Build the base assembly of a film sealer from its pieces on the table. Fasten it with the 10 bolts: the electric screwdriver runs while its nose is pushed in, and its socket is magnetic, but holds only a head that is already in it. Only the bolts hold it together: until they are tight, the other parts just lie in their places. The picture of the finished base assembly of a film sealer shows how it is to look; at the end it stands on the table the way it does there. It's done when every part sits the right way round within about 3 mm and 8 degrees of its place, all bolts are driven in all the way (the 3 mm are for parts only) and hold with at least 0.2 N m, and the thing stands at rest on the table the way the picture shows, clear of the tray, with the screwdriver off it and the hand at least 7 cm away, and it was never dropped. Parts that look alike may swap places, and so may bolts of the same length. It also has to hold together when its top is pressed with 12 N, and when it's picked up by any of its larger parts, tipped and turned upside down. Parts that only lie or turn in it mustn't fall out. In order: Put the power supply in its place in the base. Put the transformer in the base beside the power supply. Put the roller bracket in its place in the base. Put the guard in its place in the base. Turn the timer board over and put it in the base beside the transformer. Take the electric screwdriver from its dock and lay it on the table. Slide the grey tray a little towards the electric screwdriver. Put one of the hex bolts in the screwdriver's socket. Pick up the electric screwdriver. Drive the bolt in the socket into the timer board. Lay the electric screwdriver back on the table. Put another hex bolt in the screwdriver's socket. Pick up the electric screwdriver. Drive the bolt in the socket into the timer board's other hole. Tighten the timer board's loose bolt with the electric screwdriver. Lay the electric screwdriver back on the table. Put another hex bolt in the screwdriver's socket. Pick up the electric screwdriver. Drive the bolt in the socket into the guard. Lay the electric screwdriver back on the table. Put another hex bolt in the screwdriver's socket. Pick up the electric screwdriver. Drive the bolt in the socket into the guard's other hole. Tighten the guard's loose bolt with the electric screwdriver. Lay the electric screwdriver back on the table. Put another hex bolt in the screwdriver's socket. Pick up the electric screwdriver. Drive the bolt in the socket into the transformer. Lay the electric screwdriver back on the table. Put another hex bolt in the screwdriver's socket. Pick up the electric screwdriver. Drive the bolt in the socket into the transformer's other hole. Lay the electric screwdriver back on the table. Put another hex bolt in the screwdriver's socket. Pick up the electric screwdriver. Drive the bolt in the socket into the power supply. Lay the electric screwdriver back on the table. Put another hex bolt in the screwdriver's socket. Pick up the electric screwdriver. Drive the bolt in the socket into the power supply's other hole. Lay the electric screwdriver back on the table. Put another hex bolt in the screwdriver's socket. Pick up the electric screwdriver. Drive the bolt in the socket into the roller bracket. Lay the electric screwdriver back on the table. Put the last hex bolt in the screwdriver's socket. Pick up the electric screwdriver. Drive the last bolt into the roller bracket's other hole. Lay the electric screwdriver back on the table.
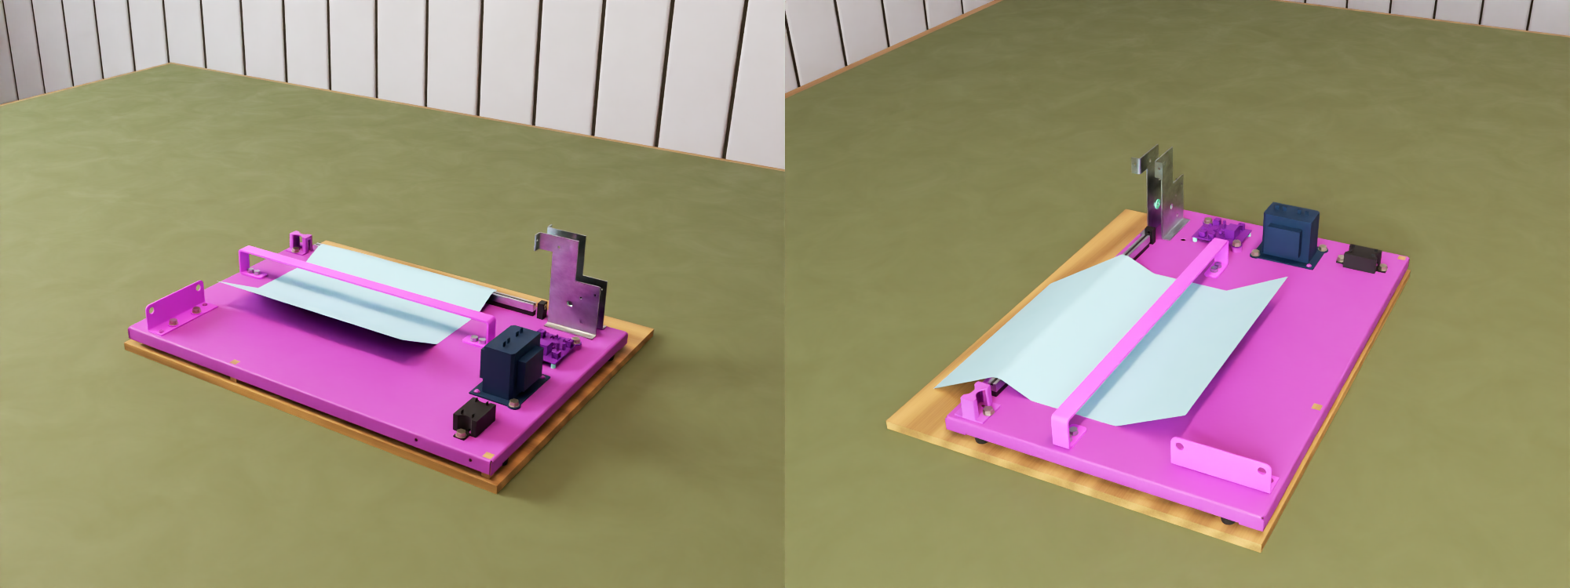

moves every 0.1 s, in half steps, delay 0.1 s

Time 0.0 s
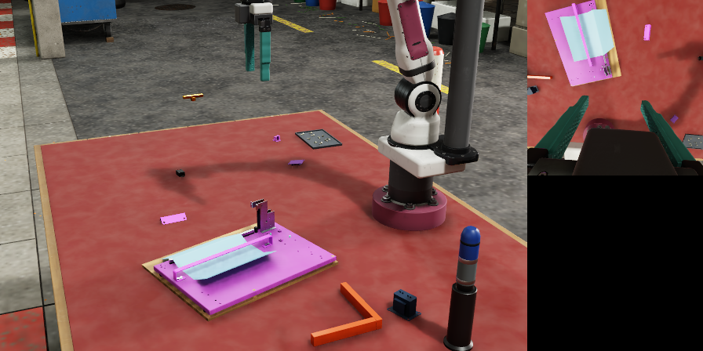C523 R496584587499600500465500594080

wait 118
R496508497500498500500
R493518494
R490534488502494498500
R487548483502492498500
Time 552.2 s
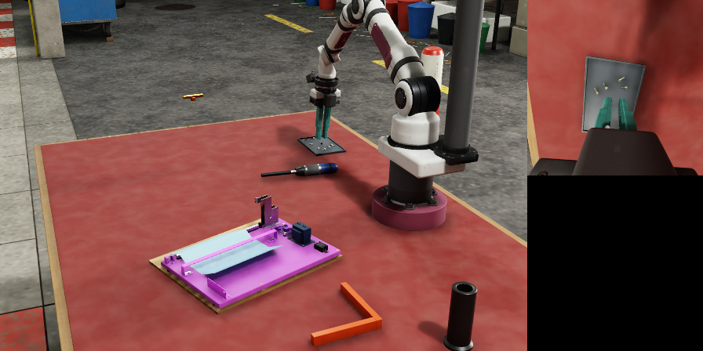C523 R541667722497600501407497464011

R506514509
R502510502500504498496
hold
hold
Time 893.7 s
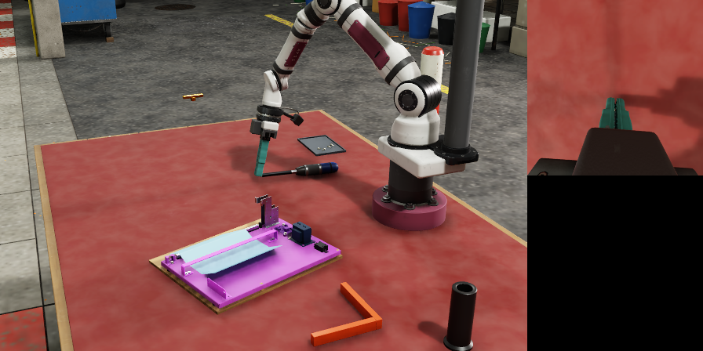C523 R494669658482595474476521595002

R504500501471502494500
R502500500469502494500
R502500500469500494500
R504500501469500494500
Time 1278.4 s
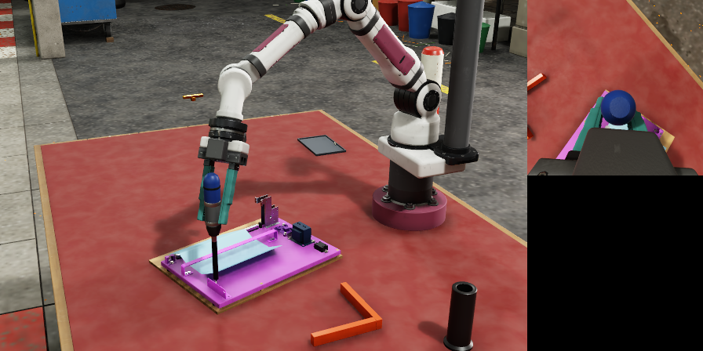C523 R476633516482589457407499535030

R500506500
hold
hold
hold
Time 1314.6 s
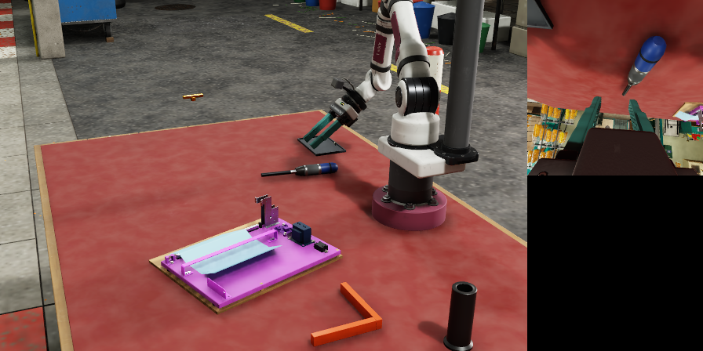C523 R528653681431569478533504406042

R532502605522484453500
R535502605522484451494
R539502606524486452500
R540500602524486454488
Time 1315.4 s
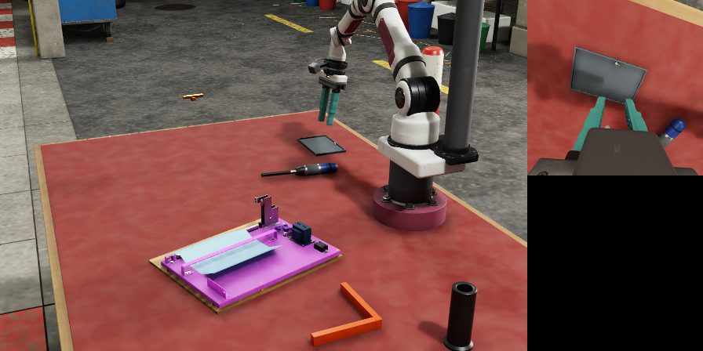C523 R543653722491599495555501416030

R518502541510494482500
R512502523506496489500
R506504509503498495500
R502502502
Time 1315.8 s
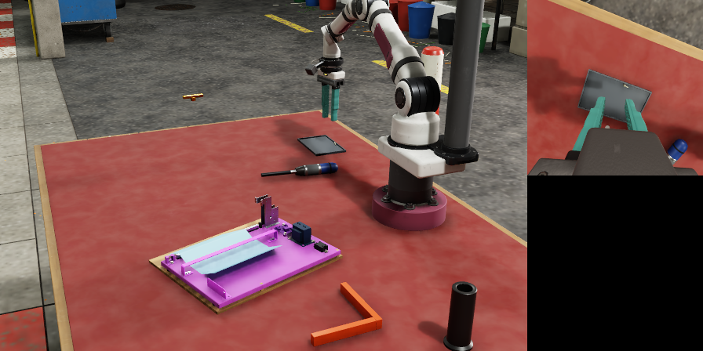C523 R546653728500600500557500418030

hold
hold
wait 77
R500504498500502500500
R503510496500506500500
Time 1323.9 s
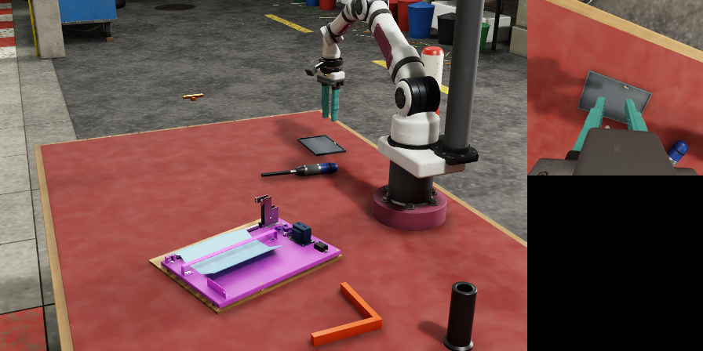C523 R546653728500600500557500418030

R504520493500512500500
R507532487500518500500
R507542485500522500500
R508548483500524500500
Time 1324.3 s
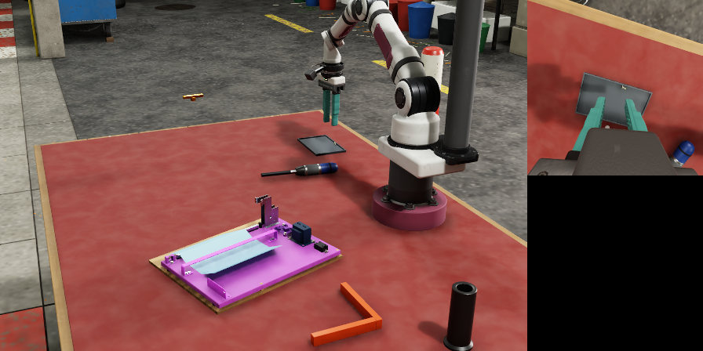C523 R547659726500600500549500413030

R509548486500522498495
R508538489500518498500
R503526495500512500490
R503516496
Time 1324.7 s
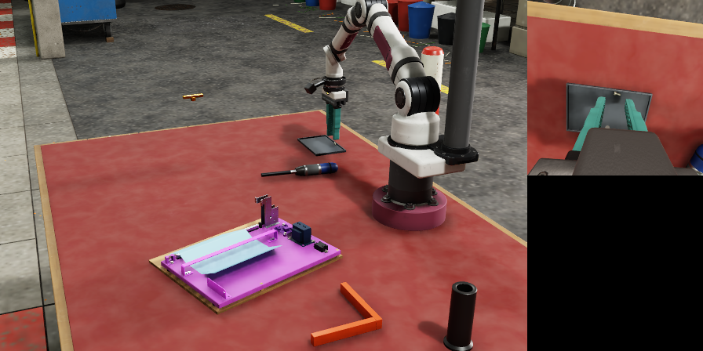C523 R549668723501600500534500406020

R502510498
hold
hold
hold
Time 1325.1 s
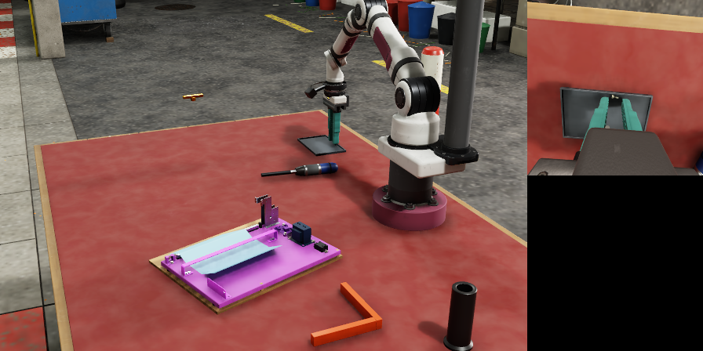C523 R549670723500600500534500406020

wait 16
R500502500
R500506500
R500506500
R502506500
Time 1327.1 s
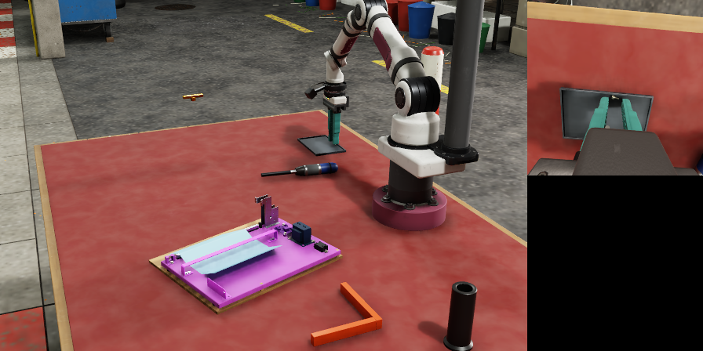C523 R549670723500600500534500406020

hold
R500502500
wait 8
R500502500
R500506502
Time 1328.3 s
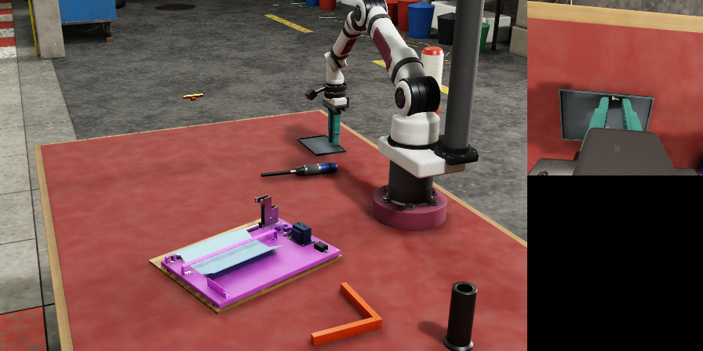C523 R549671723500600500534500406020

R500506502
R498506500
R498504500
hold
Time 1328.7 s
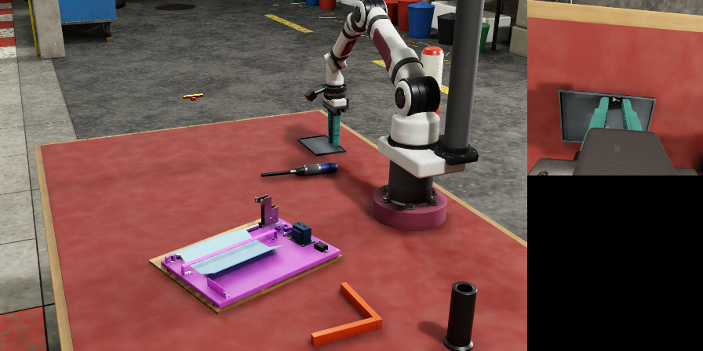C523 R549672723500600500534500406020

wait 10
R500500500500500500497
hold
hold
R500500500500500500497
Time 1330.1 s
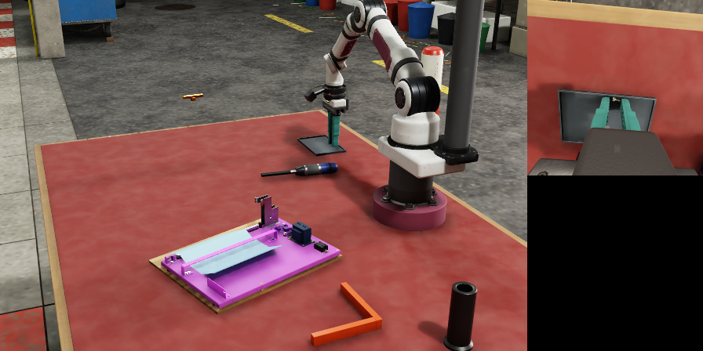C523 R549672724500600500534500406017

hold
R500500500500500500497
hold
R500500500500500500497
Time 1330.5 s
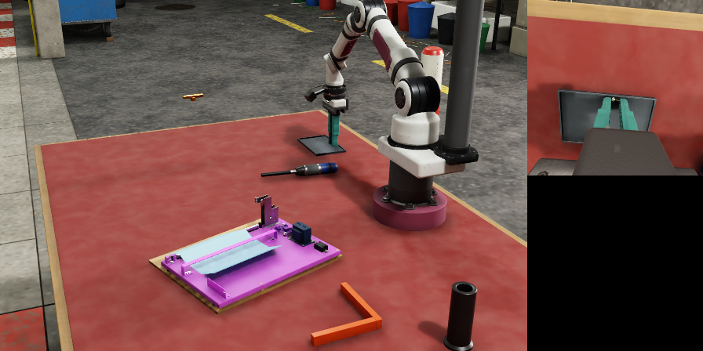C523 R549672724500600500534500406012

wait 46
R498498498500496500500
R496496497500492500500
R493496496500488500500
R489498496500480500500
R485498493500476500500
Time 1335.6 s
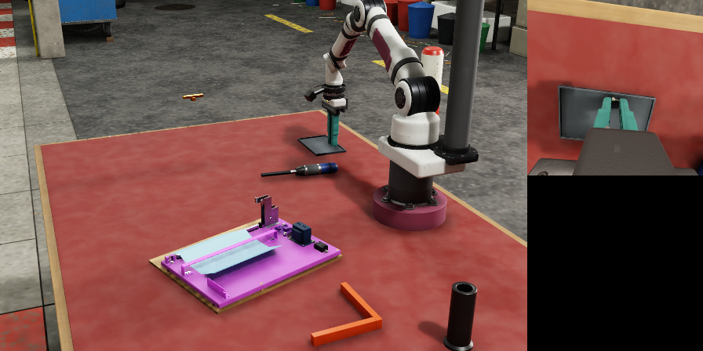C523 R548672723500600500541500409012

R485498493500472500500
R485498493500470500500
R485498493500468502500
R483500492500468502500
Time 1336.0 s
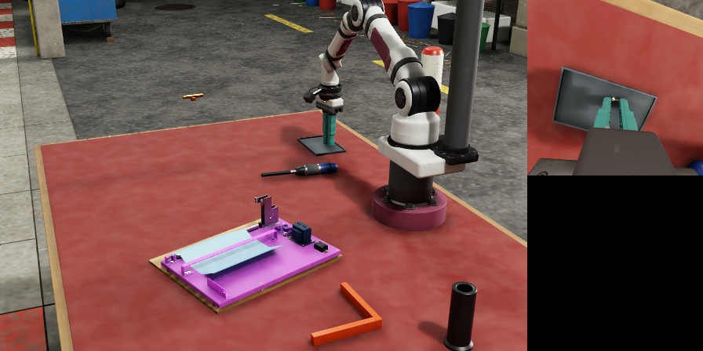C523 R545671721501600500559500419012

R485502493500472500500
R487502493500476500500
R491502496500482500500
R493502496500488500500
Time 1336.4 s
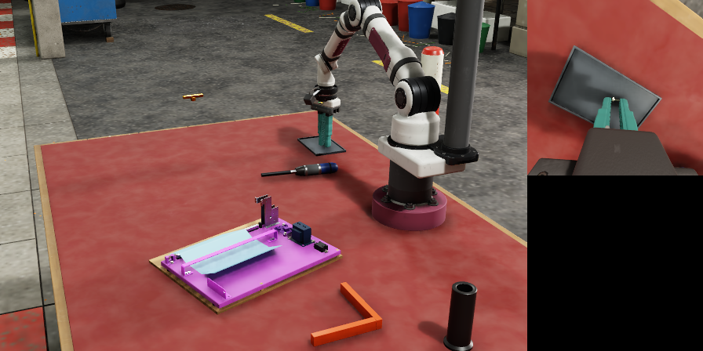C523 R542672720500600500574500433012

R496504499
hold
hold
hold
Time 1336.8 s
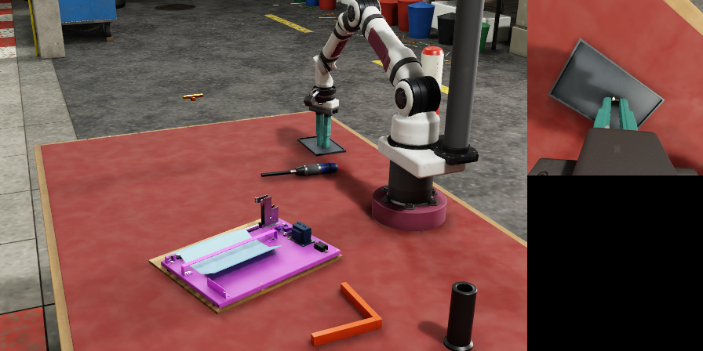C523 R541672720500600500576500435012

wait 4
R498500500500500500505
hold
R500500500
hold
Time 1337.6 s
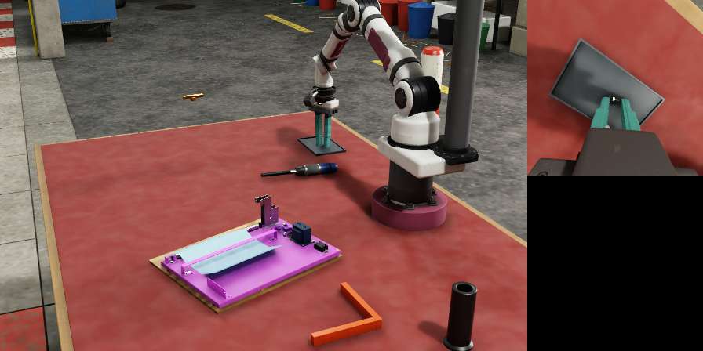C523 R541672720500600500576500435017

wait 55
R500496500
R500492500
R500488500500504500500
R500484502500512500500
